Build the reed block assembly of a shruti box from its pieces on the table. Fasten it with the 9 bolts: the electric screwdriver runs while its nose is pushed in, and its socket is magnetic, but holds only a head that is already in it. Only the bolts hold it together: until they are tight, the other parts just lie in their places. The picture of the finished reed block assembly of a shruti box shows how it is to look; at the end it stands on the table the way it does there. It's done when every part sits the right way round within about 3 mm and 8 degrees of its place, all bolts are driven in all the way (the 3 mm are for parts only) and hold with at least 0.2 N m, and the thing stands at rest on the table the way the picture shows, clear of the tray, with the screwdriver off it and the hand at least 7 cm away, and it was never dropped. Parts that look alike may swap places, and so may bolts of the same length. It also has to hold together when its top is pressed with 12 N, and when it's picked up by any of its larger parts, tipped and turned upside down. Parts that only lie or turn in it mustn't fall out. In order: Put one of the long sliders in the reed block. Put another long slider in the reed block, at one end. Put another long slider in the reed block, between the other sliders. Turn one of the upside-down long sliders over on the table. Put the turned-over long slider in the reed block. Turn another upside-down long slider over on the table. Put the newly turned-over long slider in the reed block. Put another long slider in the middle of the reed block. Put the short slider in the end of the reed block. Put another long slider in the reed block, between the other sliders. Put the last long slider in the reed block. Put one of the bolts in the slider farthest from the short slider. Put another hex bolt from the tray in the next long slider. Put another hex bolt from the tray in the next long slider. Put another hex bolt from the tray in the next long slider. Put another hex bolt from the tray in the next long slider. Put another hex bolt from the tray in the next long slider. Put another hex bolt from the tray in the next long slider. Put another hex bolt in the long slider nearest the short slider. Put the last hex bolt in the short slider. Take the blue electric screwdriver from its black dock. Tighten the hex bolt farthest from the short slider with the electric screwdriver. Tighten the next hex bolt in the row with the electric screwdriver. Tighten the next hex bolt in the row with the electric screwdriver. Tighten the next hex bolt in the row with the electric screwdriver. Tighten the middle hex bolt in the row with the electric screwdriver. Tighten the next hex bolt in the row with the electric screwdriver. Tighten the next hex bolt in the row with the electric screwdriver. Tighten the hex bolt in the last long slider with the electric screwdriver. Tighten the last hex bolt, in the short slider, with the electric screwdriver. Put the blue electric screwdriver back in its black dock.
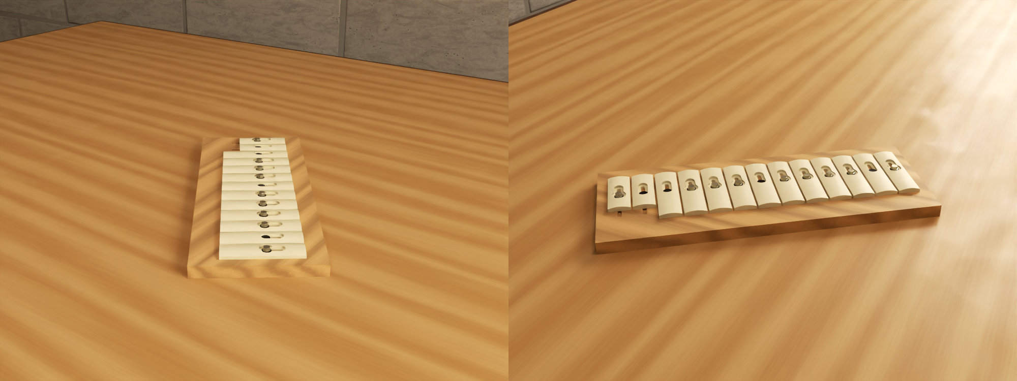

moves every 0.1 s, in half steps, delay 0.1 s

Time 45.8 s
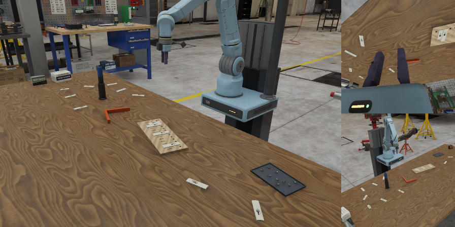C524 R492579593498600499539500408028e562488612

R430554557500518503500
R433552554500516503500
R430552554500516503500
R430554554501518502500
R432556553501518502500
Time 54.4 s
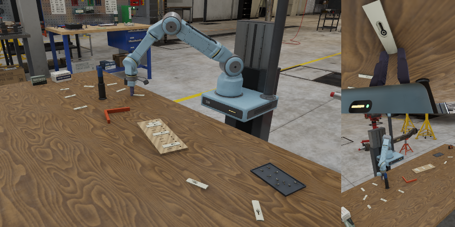C524 R442637634496600500496500400019e502531618

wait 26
R500498500
R502486496
R503470488
R510460466500496500500
R516454444500494500500
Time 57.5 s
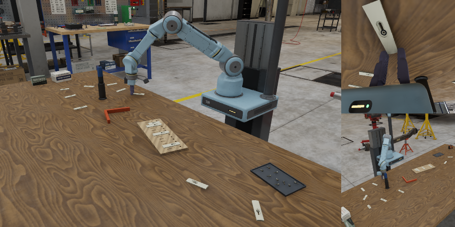C524 R442634633496600500496500400019e503528617

R520456423502492499500
R523466413502490499500
R524474408500490500500
R527478405499490498500
R526482404499490498500
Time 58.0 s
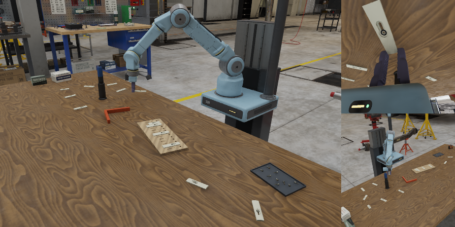C524 R448623612496600500504501400019e512520605

R526488404500490500500
R526490404500490500500
R526492404500490500500
R524496405500490500500
R525498402500490500500
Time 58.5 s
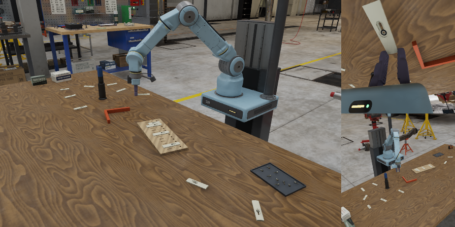C524 R455620586496600500513500401019e520517592

R526500401500490497500
R528502403502490499500
R526502401500490500500
R526502404500490500500
R526506404500490500500
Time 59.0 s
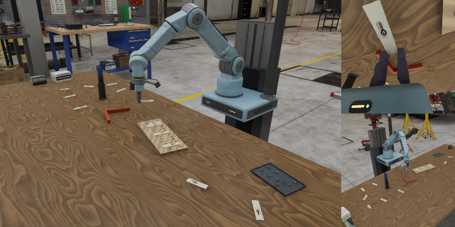C524 R463620559497600500523501403019e526519579

R528510403500490500500
R529514404500490500500
R526518404500490500500
R524522408499490498500
R522526415497490500500
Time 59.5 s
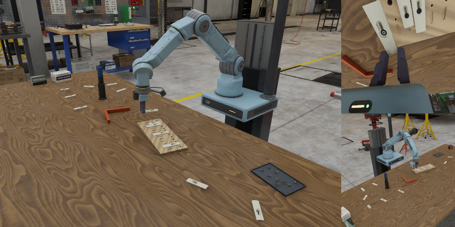C524 R471623533497600501532501405019e531526566

R519532429498492501500
R515534449500496500500
R510530470500498500500
R505524486500498500500
R501512494
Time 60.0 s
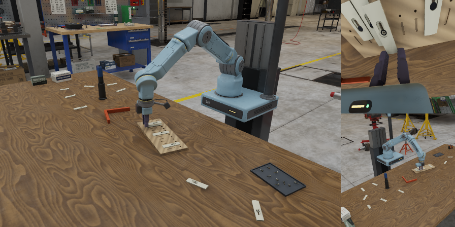C524 R475631516497600500537501407019e532536557

hold
hold
hold
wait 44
R501502502
R501504502
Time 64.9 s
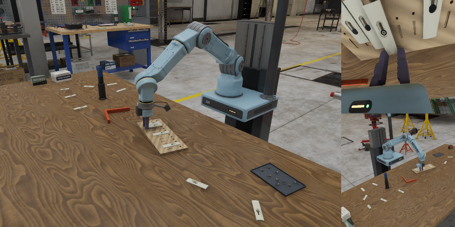C524 R475632515497600500538501407019e532537557

R501506502
R501508502
R501508502
hold
hold
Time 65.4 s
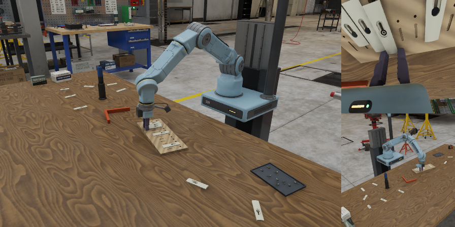C524 R476634516497600500538501408019e532538556

hold
hold
hold
hold
hold
hold
hold
hold
hold
hold
hold
hold
hold
R499500498
R499500498500502500500
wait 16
R500502500
hold
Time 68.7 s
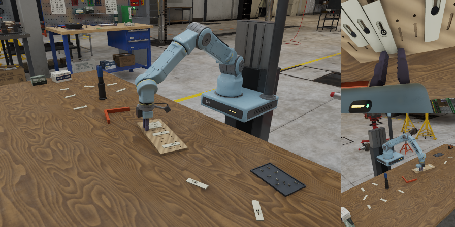C524 R475634516497600500537501407019e531538556

R500502500
R500502500500500500514
R500502500500500500505
R500500500
hold
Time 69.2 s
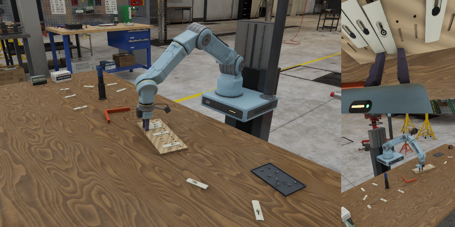C524 R475635516497600500537501407023e531538556

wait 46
R499500498
R495500496
R492500496
R491498494
R492498496
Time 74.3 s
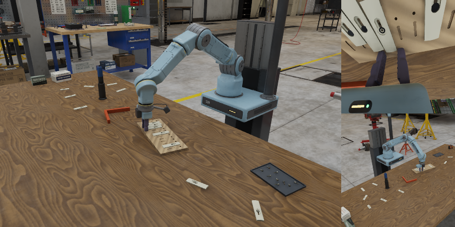C524 R475635515497600500537501407024e531539556

R496500498
R500500503500498500485
R501500504500496497500
R498500507500494497500
R498500507500492497500
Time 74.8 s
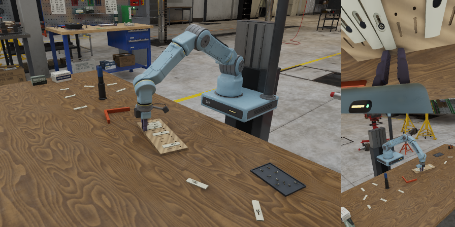C524 R474634515498600500539501408008e530540556

R501500504500494497500
R502500503
R507500502
R508500504
R507500502
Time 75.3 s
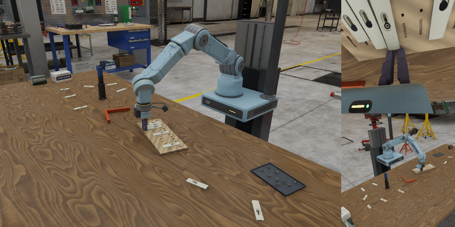C524 R474634516500600500542500409008e529539557

R507500502
R507500502
hold
R500500500
R496500498
